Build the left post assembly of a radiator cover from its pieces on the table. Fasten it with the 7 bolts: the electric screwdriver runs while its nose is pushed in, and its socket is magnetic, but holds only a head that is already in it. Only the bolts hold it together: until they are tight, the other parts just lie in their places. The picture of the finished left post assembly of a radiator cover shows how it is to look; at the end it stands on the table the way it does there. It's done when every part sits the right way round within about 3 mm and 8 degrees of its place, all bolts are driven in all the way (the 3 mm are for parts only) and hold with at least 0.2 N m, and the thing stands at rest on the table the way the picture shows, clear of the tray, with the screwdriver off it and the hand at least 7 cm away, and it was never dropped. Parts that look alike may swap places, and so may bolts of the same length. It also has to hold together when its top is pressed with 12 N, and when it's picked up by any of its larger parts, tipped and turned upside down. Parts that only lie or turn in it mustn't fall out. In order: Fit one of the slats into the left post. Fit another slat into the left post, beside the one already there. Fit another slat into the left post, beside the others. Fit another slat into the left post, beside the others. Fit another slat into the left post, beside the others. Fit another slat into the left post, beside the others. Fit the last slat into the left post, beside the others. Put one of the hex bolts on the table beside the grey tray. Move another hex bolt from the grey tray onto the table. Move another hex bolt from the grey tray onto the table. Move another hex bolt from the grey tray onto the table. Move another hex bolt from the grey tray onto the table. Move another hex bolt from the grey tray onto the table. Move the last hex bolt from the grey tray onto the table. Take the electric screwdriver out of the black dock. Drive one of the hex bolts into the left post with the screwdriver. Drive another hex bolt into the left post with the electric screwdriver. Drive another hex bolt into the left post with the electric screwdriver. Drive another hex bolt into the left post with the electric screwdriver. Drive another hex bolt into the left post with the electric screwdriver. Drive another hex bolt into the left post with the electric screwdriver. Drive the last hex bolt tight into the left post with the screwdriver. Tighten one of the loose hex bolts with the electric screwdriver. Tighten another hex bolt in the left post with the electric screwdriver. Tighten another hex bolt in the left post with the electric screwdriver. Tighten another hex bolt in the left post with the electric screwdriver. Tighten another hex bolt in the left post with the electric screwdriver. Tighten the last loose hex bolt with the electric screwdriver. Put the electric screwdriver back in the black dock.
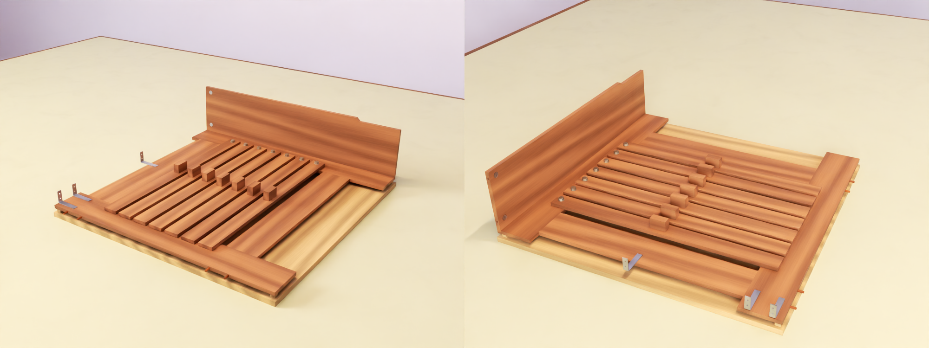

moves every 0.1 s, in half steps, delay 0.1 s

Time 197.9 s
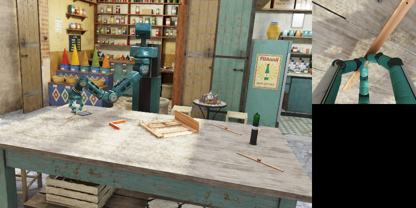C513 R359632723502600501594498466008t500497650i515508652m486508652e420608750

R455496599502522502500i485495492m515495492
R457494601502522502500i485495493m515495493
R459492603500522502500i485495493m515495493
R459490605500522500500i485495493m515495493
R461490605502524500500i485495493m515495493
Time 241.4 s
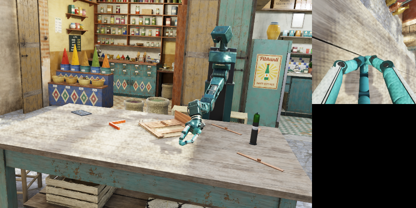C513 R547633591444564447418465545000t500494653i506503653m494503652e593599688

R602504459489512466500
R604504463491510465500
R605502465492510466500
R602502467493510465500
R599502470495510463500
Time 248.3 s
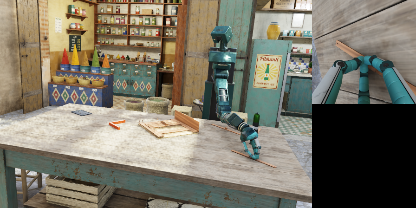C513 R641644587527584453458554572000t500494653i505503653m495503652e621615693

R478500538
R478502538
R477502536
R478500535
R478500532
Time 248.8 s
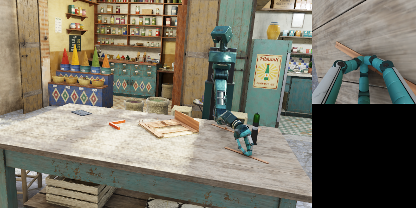C513 R635644597528584453458555572000t500494653i505503653m495503652e619623701

R483502531
R488502522
R493500513
R497492506
R500482500
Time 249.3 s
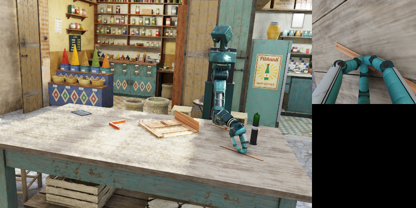C513 R631644603528584453458555572000t500494653i505503653m495503652e617626705

R501484499
R501492499
hold
hold
hold
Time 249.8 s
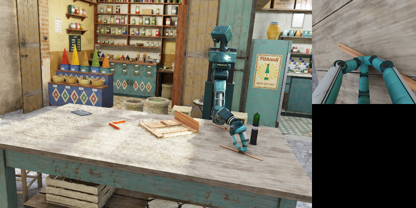C513 R631642603528584453458555572000t500494653i505503653m495503652e617625704

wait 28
R500494500
R499476499498498507500
R497464494496494516500t500526482i469482472m529483474
R497472489491488528500t500513489i482489483m517490485
R497488486488484539500t500493498i503502496m496502497
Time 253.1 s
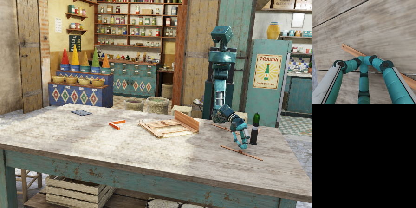C513 R631636602520585451448552568000t500494653i505503653m495503652e618623702

R496494482485480548500t500484499i516509499m484509500
R496496482484476552500t500482501i516509501m484509502
R497496480484474552500
R499494479484474552500
R500494477484472552500
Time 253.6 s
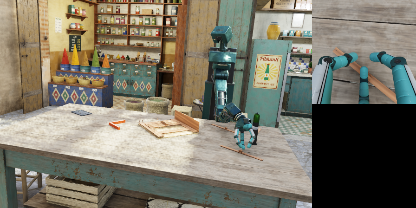C513 R629635596493580440416528547032t500475652i521512652m479512652e622621699

R502494476482472551500
R502492476484472549500
R505490476485470551500
R505488476485470551500
R506490477485470551500
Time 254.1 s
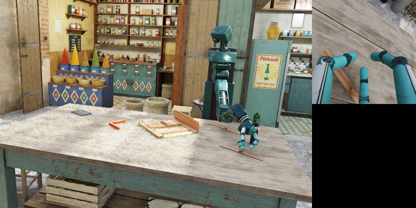C513 R629632589477562425403489520034t500474652i522512652m479512652e625620697

R509490480487470549500
R507490482487468549500
R506492483487468549500
R504494484489468549500
R502496484492468549500
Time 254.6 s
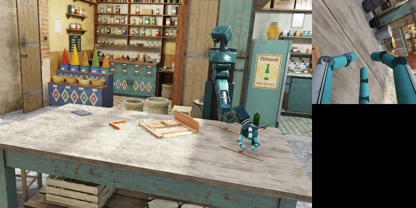C513 R631629584477540411416446497034t500474652i522512652m479512652e627619696

R500498486492468549500
R499500487492466549500
R499502490492466549500
R499500490495466549500
R497502491498466549500
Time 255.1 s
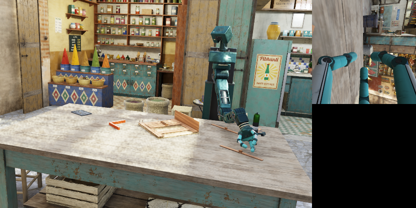C513 R631629581489527404448416482034t500474652i522512652m479512652e627618696

R496500490497464548500
R496502493498464547500
R496502496499464548500
R499500499502464548500
R499500501504464547500
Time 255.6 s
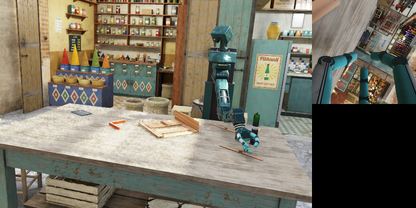C513 R631629579513526404503404474034t500474652i522512652m479512652e625615693

R499502501502462545500
R497502503504460547500
R496502504505460545500
R497504508507460544500
R498506513509462544500
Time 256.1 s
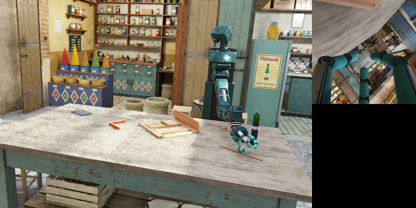C513 R631630580531538413547414479034t500474652i522512652m479512652e623612690

R497506514509460544500
R500508517511460543500
R500508520511458543500
R503510523514458543500
R503512525515458541500
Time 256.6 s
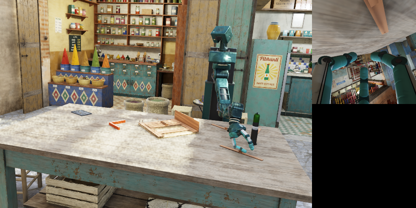C513 R631633586542563434584445500034t500474652i522512652m478512652e623608686

R504510524516458540500
R503508525518458538500
R501506527518458538500
R500506528521458538500
R498504530521458538500
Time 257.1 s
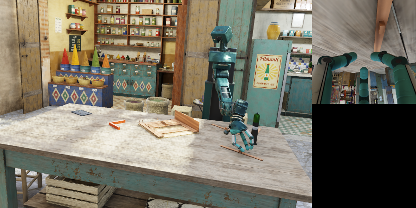C513 R631636594535586463592475529034t500474652i522512652m478512652e626603683

R497498531521458538500
R497496531521458536500
R494494528522460534500
R493496527521464533500
R494498523518470527500
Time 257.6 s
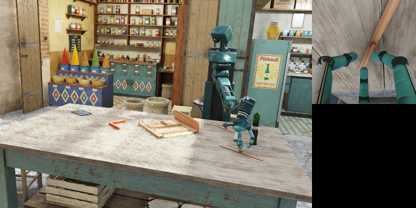C513 R629636602515598488582494557034t500474652i522512652m478512652e630599681

R493502515515476521500
R493510510510482516500
R496514507506488509500
R497510503
hold
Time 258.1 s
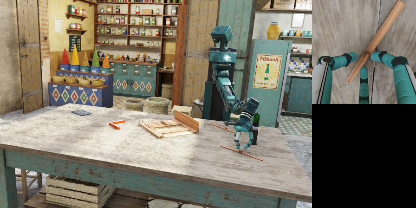C513 R627638605501600500571500571034t500474652i522512652m478512652e633599681

hold
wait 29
R500504500
R500512500501500501500
R500520500
R501522501
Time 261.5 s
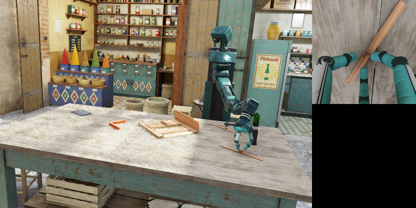C513 R627639605501600500571500571034t500474652i522512652m478512652e633599681

R501522501
R500518500
R500512500t500504500i496498500m504497500
R500508500
Rt500504500i496498500m505497500
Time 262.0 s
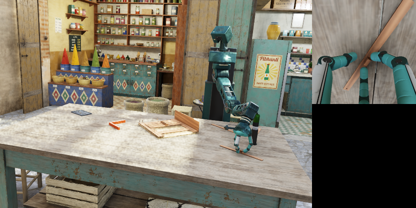C513 R627644605500600500571500571030t500476652i520512652m480511653e633600682

R499502501t500504500i496498500m505497500
Rt500504500i496498500m505497500
Rt500504500i496498500m505497500
Rt500504500i500500499m500500499
Rt500504500i500500499m500500499
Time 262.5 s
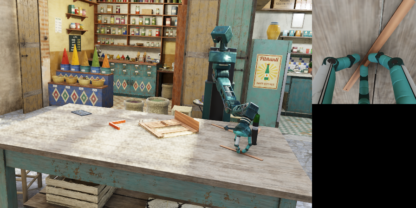C513 R627645605500600500571500571020t500482652i517510653m485509653e633600682

Rt500504500
Rt500504500
Rt500504500
Rt500504500
Rt500504500
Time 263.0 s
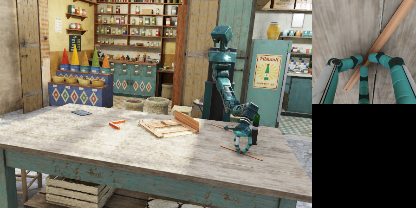C513 R627645605500600500571500571016t500489652i517510652m484509653e633601682

Rt500504500
Rt500504500
Rt500501499i498499499m503498499
Rt500503498i493496497m507496497
Rt500506496i488493495m512493494
Rt500508495i487492493m514492492
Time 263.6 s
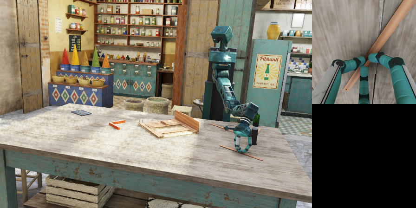C513 R627645605500600500571500571011t500494651i516509652m485509652e633601682

hold
Rt500504497
Ri487493493m513493493
Rt500504498
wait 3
Ri487493493
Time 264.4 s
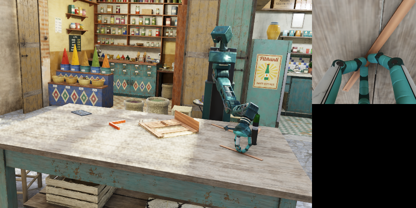C513 R627645605500600500571500571008t500497649i515509652m486508652e633601682

Ri487493493
Ri487493493
R500494500i487493493m513493493
R500486500t500503498i487493493m513493493e501484499
R500476500i487493493m513493493e500472500
R500468500i487493493m513493493e500464500
R501462501i487493493m513493493e500460500
R500452500i487493493m513493493e500452500
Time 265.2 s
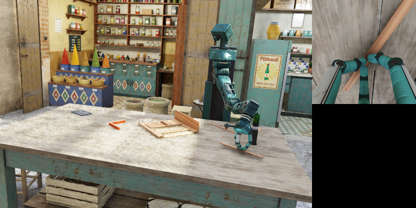C513 R627639605500600500571500571008t500497649i515509652m486508652e633593682

R500444500i487493493m513493493e500444500
R500438500i487493493m513493493e500436500
R500434500i487493493m513493493e500428500
R499430501i487494493m513493493e500420503
R500426503500500500500i487494493m514493493e500412506
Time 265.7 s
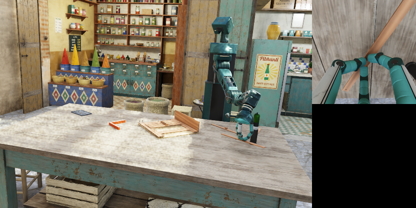C513 R627624605500600501571499571008t500497649i515509652m486508652e633582681

R500424503i486494493m514493493e500404508
R500426503i486494493m514493493e498398513
R499426501i486494493m513494493e498394516
R500430503i486494493m513494493e497392520
R500434503i486494493m514494493e497390523
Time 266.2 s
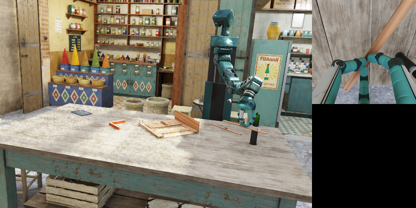C513 R627604605500600502571498570008t500497649i515509652m486508652e633565679

R500438503i486494493m514494493e497390525
R499446504t500503499i486494493m514494493e497394528
R500454506i486494493m514494493e497400531
R500460506i486494493m514494493e497406531
R500468506i486494492m514494492e497414531
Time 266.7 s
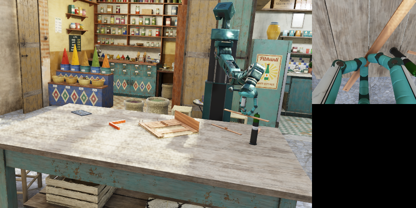C513 R627587605500600503571498570008t500497650i515509652m486508652e633548678

R499478504i486494492m514494492e497424531
R499490504i486494492m514494492e497436528
Ri486494493m514494493e497450525
Ri486494493m514494493e498462521
Ri486494493m514494493e498472516
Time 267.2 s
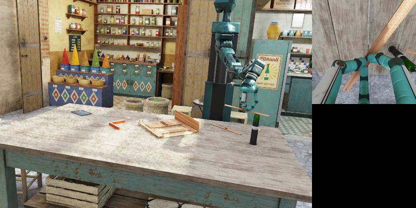C513 R627583605500600502571498570008t500497650i515509651m486508652e633542680

Ri486494493m514494493e500482511
Ri486494493m514494493
Ri486494493m514494492
Ri486494493m514494492
Ri486494493m514494492
